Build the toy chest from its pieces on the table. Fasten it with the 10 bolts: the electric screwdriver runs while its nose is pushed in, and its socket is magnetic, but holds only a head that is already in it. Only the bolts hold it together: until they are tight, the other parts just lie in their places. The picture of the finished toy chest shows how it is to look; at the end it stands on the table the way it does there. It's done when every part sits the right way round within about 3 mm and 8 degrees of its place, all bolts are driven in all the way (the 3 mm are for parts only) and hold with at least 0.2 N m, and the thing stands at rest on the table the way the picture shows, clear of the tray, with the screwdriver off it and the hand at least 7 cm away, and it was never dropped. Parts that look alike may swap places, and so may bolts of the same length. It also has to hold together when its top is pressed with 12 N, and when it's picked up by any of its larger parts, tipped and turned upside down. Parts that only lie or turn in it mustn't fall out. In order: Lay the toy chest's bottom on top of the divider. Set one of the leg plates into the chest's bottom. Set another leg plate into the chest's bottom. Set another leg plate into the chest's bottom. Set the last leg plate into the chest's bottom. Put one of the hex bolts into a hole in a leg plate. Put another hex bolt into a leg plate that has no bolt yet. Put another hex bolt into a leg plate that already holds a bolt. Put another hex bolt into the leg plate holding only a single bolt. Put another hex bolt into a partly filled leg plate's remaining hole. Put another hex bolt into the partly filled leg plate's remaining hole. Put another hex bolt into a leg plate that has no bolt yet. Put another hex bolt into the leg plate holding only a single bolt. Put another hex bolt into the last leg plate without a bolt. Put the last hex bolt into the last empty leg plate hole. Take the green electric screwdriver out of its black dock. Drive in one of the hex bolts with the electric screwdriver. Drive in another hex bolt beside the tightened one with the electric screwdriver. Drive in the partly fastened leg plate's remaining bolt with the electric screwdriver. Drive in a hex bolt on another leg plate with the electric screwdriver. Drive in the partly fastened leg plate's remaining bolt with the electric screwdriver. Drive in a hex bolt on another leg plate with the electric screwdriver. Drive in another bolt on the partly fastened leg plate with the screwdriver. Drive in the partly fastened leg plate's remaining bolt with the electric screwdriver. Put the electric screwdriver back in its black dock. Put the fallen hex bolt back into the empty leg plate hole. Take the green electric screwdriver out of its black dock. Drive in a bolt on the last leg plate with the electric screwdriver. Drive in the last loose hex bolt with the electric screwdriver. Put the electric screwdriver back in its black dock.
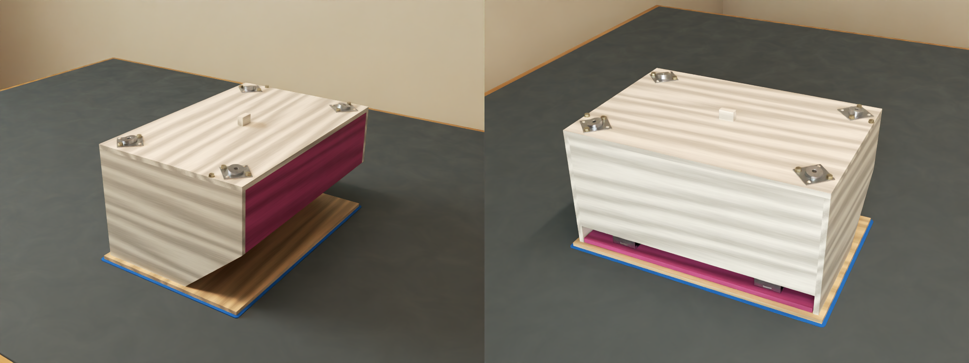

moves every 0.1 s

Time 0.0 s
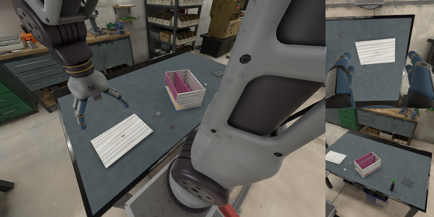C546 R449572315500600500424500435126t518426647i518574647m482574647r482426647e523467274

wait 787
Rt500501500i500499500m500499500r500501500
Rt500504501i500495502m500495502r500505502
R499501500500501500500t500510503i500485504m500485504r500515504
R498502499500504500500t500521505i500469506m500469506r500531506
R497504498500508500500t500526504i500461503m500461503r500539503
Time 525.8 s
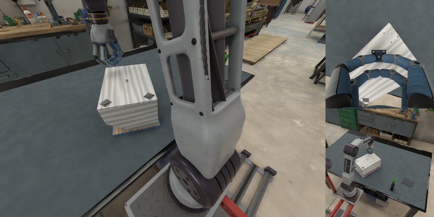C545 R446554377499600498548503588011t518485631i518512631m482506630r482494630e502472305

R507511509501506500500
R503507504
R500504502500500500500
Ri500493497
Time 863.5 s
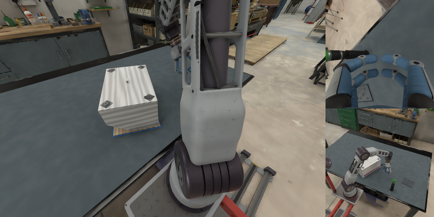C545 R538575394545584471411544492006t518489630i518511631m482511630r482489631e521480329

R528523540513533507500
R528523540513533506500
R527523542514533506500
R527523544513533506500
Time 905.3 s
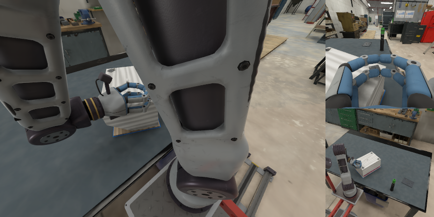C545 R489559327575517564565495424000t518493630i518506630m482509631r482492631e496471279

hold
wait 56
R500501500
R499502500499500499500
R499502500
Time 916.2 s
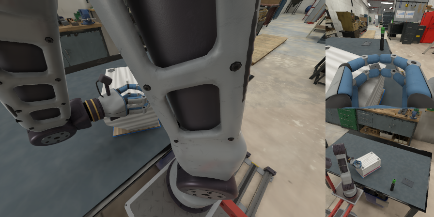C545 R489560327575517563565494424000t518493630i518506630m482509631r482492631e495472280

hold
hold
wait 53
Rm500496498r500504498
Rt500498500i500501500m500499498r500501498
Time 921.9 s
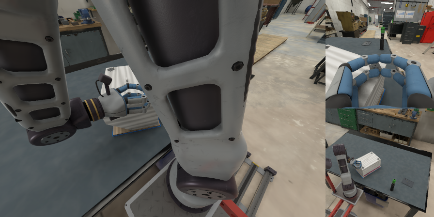C545 R487559328578517561562494422000t518493630i518506630m482509631r482492631e491470280

Rt500496501i500505501m500502499r500497499
Rt500495501i500506501m500503500r500496500
Rm500504500r500496500
Rm500502500
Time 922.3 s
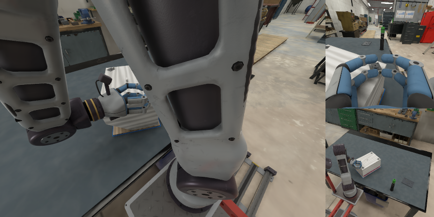C545 R487559328578517561562494422007t518488631i518512631m482511631r482488631e491470280

hold
hold
hold
hold
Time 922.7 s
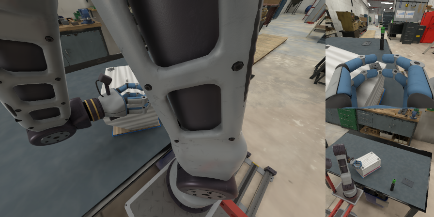C545 R487559328578517561562494422009t518488631i518512631m482512630r482487630e491470280

hold
hold
hold
hold
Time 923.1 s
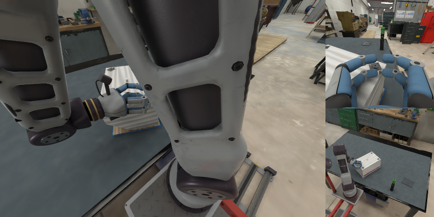C545 R487559328578517561562494422009t518488631i518512631m482512630r482487630e491470280

hold
hold
hold
hold
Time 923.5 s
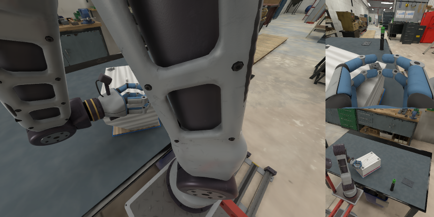C545 R487559328578517561562494422009t518488631i518512631m482512630r482487630e491470280

hold
hold
hold
hold
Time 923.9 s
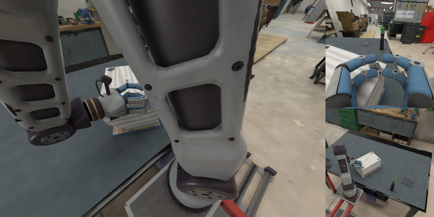C545 R487559328578517561562494422009t518488631i518512631m482512630r482487630e491470280

hold
hold
hold
hold
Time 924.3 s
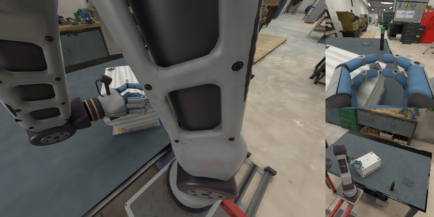C545 R487559328578517561562494422009t518488631i518512631m482512630r482487630e491470280

hold
hold
hold
hold
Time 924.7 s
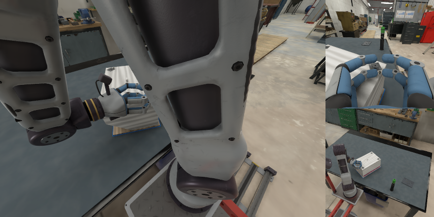C545 R487559328578517561562494422009t518488631i518512631m482512630r482487630e491470280

hold
hold
hold
hold
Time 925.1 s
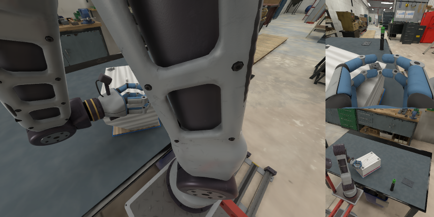C545 R487559328578517561562494422009t518488631i518512631m482512630r482487630e491470280

hold
hold
hold
hold
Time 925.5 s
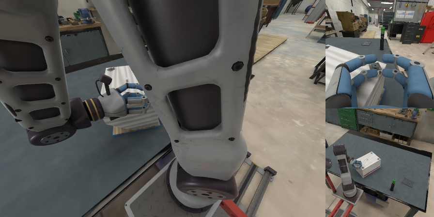C545 R487559328578517561562494422009t518488631i518512631m482512630r482487630e491470280

hold
hold
hold
hold
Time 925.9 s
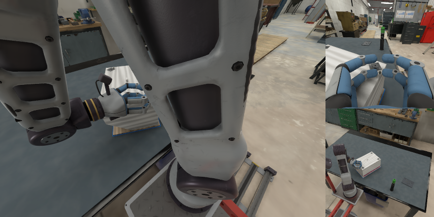C545 R487559328578517561562494422009t518488631i518512631m482512630r482487630e491470280

hold
hold
hold
hold
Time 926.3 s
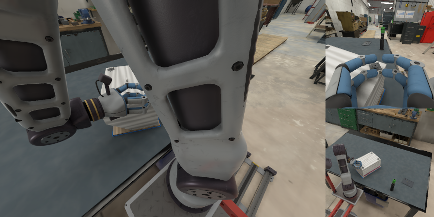C545 R487559328578517561562494422009t518488631i518512631m482512630r482487630e491470280

hold
hold
hold
hold
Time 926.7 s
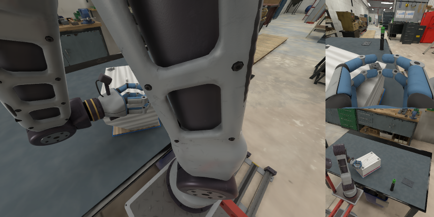C545 R487559328578517561562494422009t518488631i518512631m482512630r482487630e491470280

hold
hold
hold
hold
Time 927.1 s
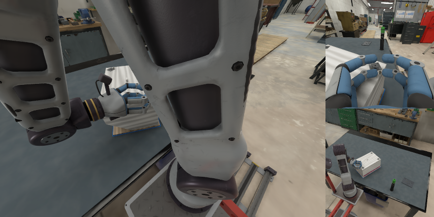C545 R487559328578517561562494422009t518488631i518512631m482512630r482487630e491470280

hold
hold
hold
hold
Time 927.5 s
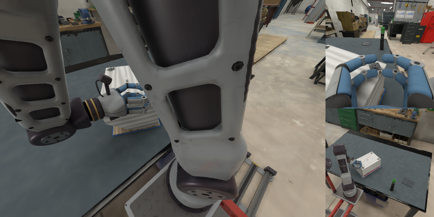C545 R487559328578517561562494422009t518488631i518512631m482512630r482487630e491470280

hold
hold
hold
hold
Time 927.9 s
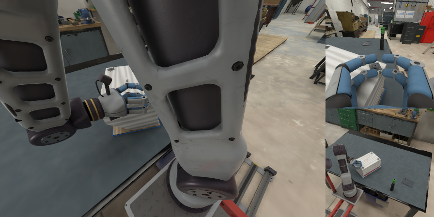C545 R487559328578517561562494422009t518488631i518512631m482512630r482487630e491470280

hold
hold
hold
hold
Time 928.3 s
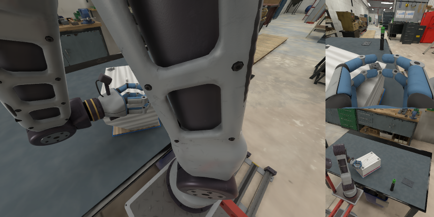C545 R487559328578517561562494422009t518488631i518512631m482512630r482487630e491470280

hold
hold
hold
hold
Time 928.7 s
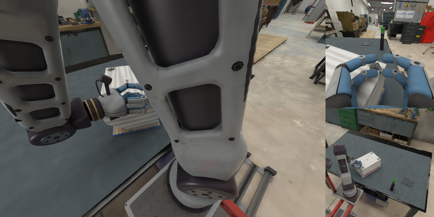C545 R487559328578517561562494422009t518488631i518512631m482512630r482487630e491470280

hold
hold
hold
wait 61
R500499500
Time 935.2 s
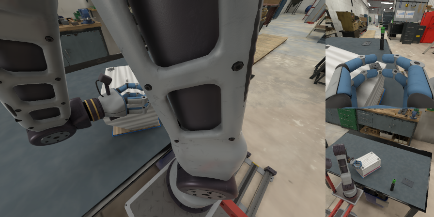C545 R487559328578517561562494422009t518488631i518512631m482512630r482487630e491470280

R500497500
R500494500
R500490500
R502484501501502501500
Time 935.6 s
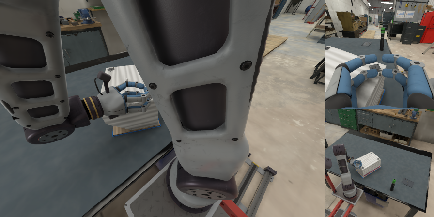C545 R487556328578517561562494422009t518488631i518512631m482512630r482487630e493469280

R503477504501504504500r500501500
R506474510503509508500
R511472516506514513500
R515477523508520517500
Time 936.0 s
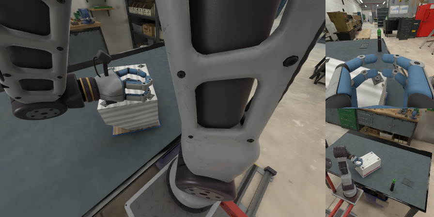C545 R489547331582523552553503415009t518487631i518512631m482512630r482488630e504467280

R519482527510524520500
R520492530512527520500
R522499531514528520500i500499500
R522506533515529519500t500501500
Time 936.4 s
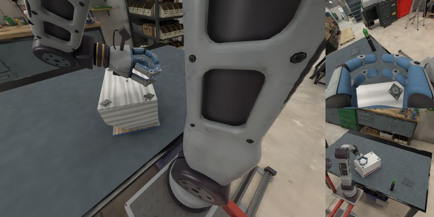C545 R498543342588541526515528405009t518487631i518512631m482512630r482488630e510466283

R522510534515529518500
R521513534515529516500
R521514534516529515500
R520516534516530514500
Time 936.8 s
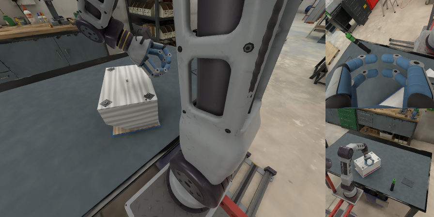C545 R507548354582558501468546417007t518488631i518512631m482512630r482488630e510467291

R518517533516531513500
R517518533516531512500m500499500
R517518534516532511500
R517520536516532510500
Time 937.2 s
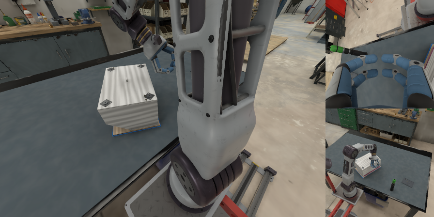C545 R514556367567572482430552452007t518488631i518512631m482512630r482488630e510470303

R516522537516532509500
R516523536515532509500
R516522536515533508500
R516522536515534507500
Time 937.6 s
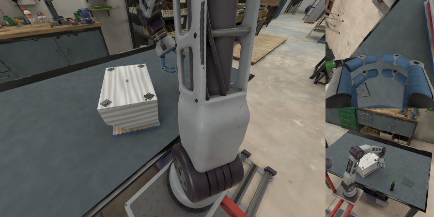C545 R520565382546584472412548500007t518488631i518511631m482511630r482488630e513474316

R515523537514534506500
R514523537513534506500t500501500r500501500
R513524538513534506500
R514523537513534506500
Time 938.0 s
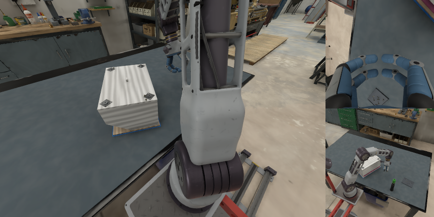C545 R525574397525592471421537549006t518489631i518511631m482511630r482489630e519480328

R515523537513535505500
R516522537513535505500
R516523538512535505500
R517522537511535505500
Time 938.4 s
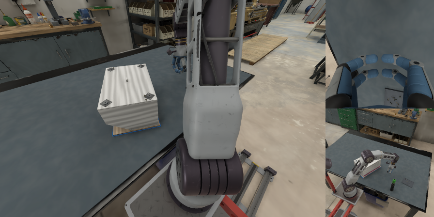C545 R531584412506598480453521586006t518489631i518511631m482511630r482489630e525486338

R517522536511535505500
R516520535511535505500
R514519534510534505500
R512516529509529505500
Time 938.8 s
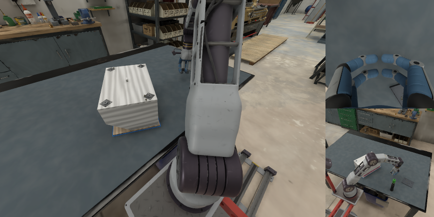C545 R537592427493600494499506600006t518489631i518511631m482511630r482489630e532492345

R510513522507522504500
R507509514505514502500
R503506508502507501500
R501502503501503500500
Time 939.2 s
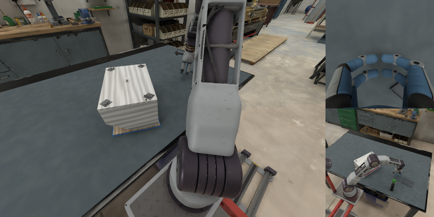C545 R540596434489599502522500598006t518489631i518511631m482511630r482489630e535494347

hold
hold
hold
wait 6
B500496500
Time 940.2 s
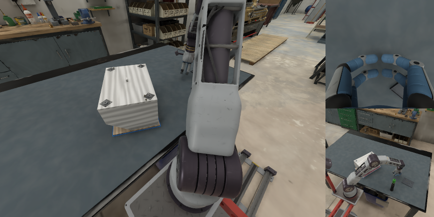C545 R541596434489599503523500597006t518489631i518511631m482511630r482489630e535494347

B500486500
B500471500
B500456500
B500445500
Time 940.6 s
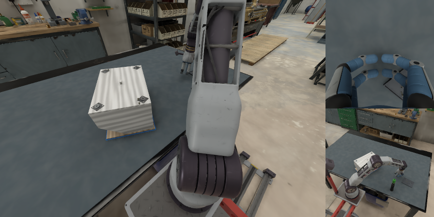C546 R538598435489599503520500598006t518489631i518511631m482511630r482489630e535496349

B500438500
B500435500
B500436501
B500441501
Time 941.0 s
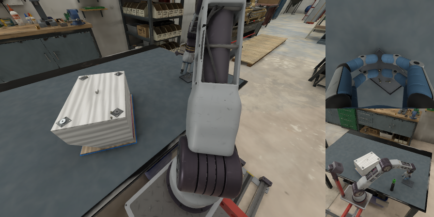C547 R539601433489599503521500598006t518489631i518511631m482511630r482489630e534499347

B501450500
B501462500
B500476500
hold
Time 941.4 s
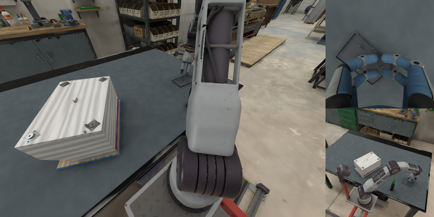C546 R534601432489599502521500598006t518489631i518511631m482511630r482489630e530499345

hold
hold
hold
hold
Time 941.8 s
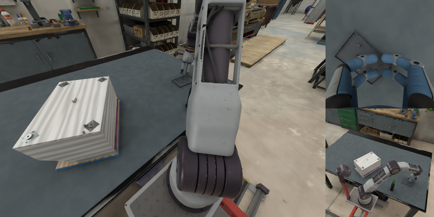C546 R539601435489599502520500598006t518489631i518511631m482511630r482489630e536499348

hold
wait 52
R500502500
R501504500
R501507500
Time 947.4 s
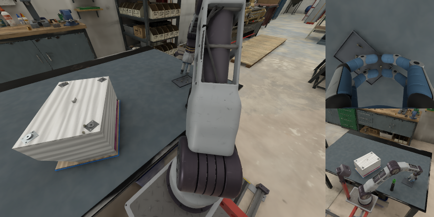C546 R539602434489599502520500598006t518489631i518511631m482511630r482489630e536500348

R502508500
R501510500
R501509500
R500506500
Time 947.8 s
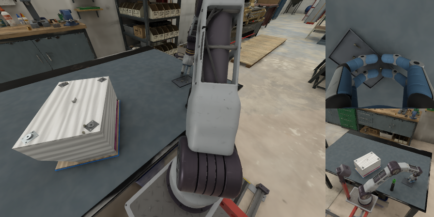C546 R539606435489599502520500598006t518489631i518511631m482511630r482489630e536501349

R501503500
hold
hold
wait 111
R500501500500501500500
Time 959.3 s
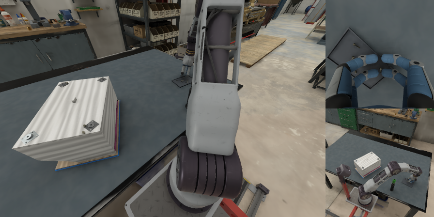C546 R540606435489599502520500598006t518489631i518511631m482511630r482489630e536501350

R500502501500503500500
R500504501500504500500
R501506502500506500500
R501506502500505500500
